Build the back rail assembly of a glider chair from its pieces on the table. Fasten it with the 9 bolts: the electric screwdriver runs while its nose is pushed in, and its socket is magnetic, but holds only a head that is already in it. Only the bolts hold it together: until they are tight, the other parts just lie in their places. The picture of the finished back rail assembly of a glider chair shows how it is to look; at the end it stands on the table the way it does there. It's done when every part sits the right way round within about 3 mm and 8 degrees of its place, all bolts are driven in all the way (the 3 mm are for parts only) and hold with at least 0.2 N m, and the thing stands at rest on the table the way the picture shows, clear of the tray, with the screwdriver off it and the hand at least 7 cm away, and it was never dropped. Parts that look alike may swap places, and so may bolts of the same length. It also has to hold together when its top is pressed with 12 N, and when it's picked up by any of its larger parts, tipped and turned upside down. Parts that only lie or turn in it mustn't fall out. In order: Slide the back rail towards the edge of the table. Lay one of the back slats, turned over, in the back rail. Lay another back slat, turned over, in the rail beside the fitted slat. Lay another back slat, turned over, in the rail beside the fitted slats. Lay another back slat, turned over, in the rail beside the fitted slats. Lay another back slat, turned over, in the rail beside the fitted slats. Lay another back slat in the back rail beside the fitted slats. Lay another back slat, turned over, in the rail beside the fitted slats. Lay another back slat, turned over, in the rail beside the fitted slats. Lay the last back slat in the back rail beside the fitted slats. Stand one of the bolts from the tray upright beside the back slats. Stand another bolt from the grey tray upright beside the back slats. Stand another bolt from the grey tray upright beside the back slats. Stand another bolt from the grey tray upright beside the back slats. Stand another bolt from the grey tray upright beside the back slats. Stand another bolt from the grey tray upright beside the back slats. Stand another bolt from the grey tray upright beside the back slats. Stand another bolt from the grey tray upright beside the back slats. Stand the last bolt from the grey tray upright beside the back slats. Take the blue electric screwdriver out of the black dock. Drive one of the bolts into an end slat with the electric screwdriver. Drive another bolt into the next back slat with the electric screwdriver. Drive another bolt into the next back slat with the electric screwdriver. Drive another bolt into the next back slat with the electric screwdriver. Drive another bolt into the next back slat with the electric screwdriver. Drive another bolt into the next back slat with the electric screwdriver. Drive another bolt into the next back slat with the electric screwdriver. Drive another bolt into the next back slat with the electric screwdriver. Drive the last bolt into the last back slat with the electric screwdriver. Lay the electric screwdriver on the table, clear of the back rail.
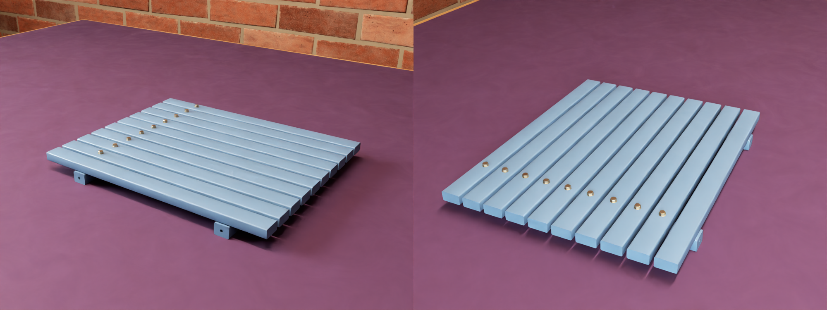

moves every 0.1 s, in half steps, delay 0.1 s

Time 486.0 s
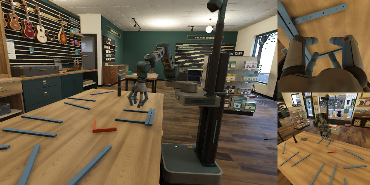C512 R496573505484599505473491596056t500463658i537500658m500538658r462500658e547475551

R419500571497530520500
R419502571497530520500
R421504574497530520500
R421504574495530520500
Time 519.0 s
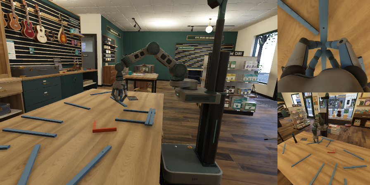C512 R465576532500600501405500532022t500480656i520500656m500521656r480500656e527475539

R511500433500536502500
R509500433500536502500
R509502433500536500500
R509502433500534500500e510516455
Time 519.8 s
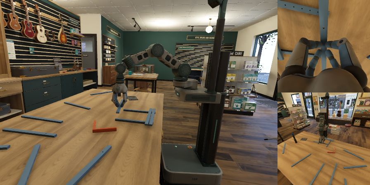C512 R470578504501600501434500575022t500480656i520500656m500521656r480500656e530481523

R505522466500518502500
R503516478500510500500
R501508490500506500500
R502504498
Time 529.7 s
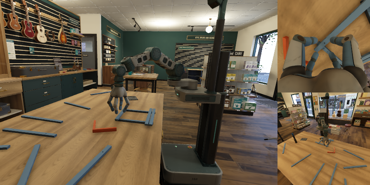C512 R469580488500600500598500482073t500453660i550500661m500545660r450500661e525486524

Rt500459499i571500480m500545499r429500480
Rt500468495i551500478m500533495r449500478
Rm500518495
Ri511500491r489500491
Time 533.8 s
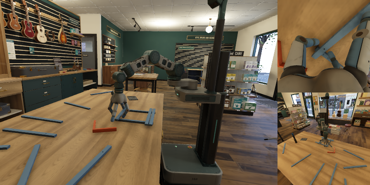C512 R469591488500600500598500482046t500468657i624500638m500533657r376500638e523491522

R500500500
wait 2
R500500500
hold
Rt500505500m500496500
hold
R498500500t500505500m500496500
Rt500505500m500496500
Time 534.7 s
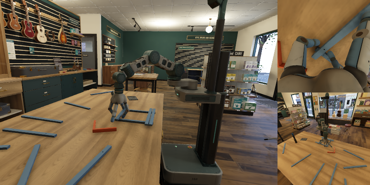C512 R469591488500600500598500482038t500472657i624500638m500529657r376500638e523492522

Rt500505500m500496500
Rt500505500m500496500
Rt500505500m500496500
Rt500505500m500496500
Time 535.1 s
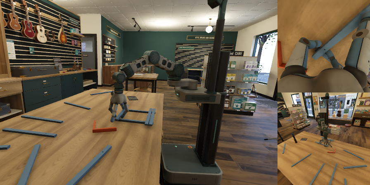C512 R469591488500600500598500482028t500478657i624500638m500525657r376500638e523492522

Rt500505500m500496500
Rt500505500m500496500
Rt500505500m500496500
Rt500501499m500498499
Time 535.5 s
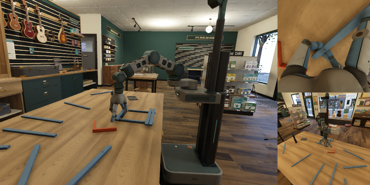C512 R469591488500600500598500482019t500484658i624500638m500521658r376500638e523492522

Rt500502498i498500502m500495498r502500502
Ri496500504r504500504
Rt500505499i495500504m500494498r505500504
Ri496500504r504500504
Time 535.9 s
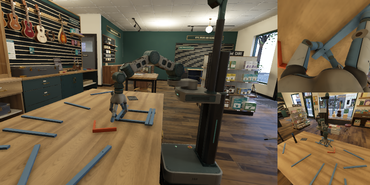C512 R469591488500600500598500482018t500484657i621500641m500521657r379500641e523492522

Ri496500503r504500503
Rt500504498i495500504r505500504
Ri496500503r503500502
Ri496500503r503500502
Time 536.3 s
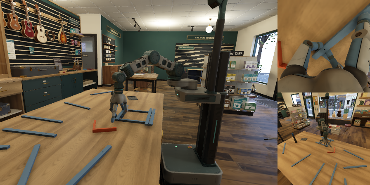C512 R469591488500600500598500482018t500485658i618500643m500521658r384500645e523492522

Ri496500503r503500502
R500498500i495500503r503500502
R500492500
R500484500i495500504
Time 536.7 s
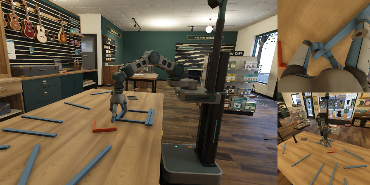C512 R469590488500600500598500482018t500485658i615500645m500521658r388500647e523491522

R500474502e506480499
R499462506
R503452508
R502442516i501500499
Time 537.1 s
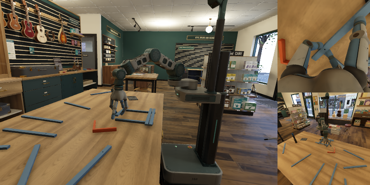C512 R469583489500600500598500482018t500485658i612500648m500521658r388500648e525486523

R503436523
R504434527
R506434529i499500501
R508434529
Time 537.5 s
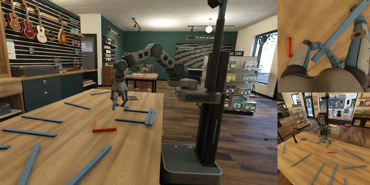C512 R470569495499600499598501482018t500485658i613500647m500521658r388500648e528476528

R507436533
R509440540i501500499
R508444544i502500498
R509448548t500503499
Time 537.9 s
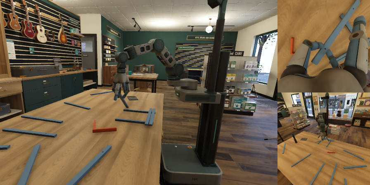C512 R471556503499600499598501482018t500485658i613500647m500521658r388500648e532468535

R509452550i499500501
R509454552
R509456554
R510458558i501500499
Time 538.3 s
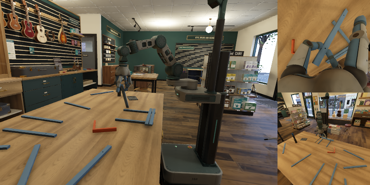C512 R473546513499600499598501482018t500484658i612500648m500521658r388500648e537461543

R511462562i503500498
R511466564
R511472566i500500499
R511476568i502500499
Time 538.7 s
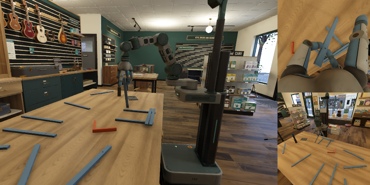C512 R476538527499600499598501482018t500484658i615500646m500521658r388500648e542456552

R511480568i500500499m500494497
R511484566i497500502
R509488564i498500502
R510494558i497500502
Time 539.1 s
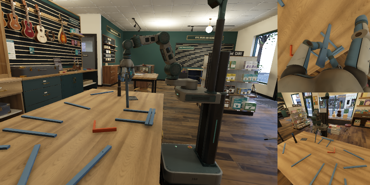C512 R478534543499600499598500482017t500484658i613500647m500521657r388500648e546453559

R510496556e513492520
R509498554i500500499
R507498548i499500500
R506494543
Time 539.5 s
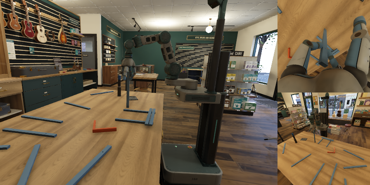C512 R480533552500600499598500482017t500484658i612500647m500521657r388500648e550451564

R506488531t500504498i500500501
R504484515
R501486504500506500500
R500494500500522498500i502500498
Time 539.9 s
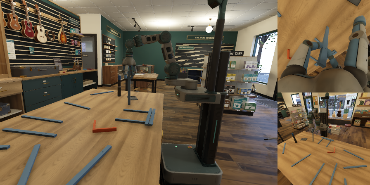C512 R481531557500600499598500480017t500484658i612500648m500521657r388500648e551450566

R500498500500544498500i505500496
R500500498500564500500
R500500498502580500500
R500500500502592500500
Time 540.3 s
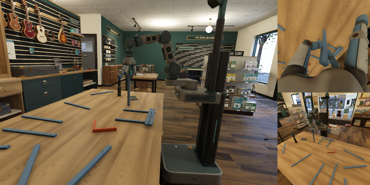C512 R481531557500600500580500440017t500484658i616500645m500521657r388500648e551450565

R500500500500598500500
R502500500500600500500
R502498502500600500500
R500498500500600500500
